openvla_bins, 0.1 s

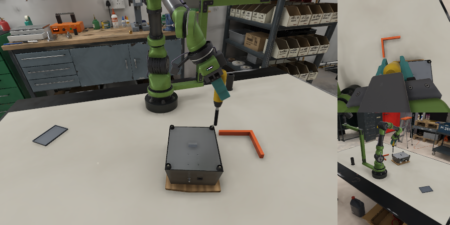R 161 -63 557, 54 70 47, 1 55 -83, 35. Camera 505, -4 -83 -56

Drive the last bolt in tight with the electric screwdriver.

128 127 129 128 128 128 0
